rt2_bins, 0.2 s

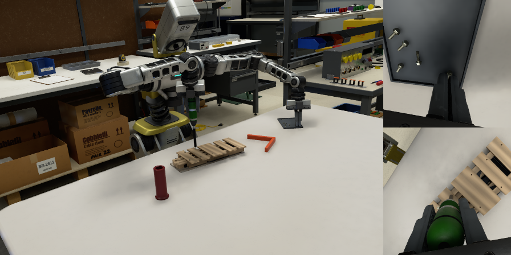R 307 -100 976, -18 18 -97, 68 74 1, 31. L 411 479 777, 17 -17 -97, 72 70 0, 2. Base. Camera 1396 -961 1398, -74 58 -34, 63 77 -7

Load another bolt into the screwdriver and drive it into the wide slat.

0 127 130 128 128 128 128 206 128 128 128 128 128 128 254 128 128 128
